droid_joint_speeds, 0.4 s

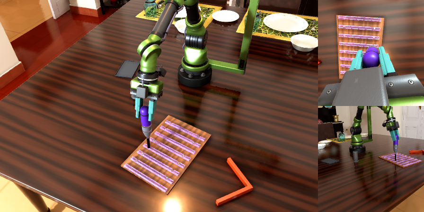R joints 0 21 -3 93 -11 54 -21, 505 -13 188, 33 1 -94, 5 -100 0, 35. Camera 1064 321 819, -66 -33 -68, -41 91 -4

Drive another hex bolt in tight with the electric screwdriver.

[-0.38, 0.10, -0.14, -0.17, -0.49, 0.19, 0.37, 1.00]
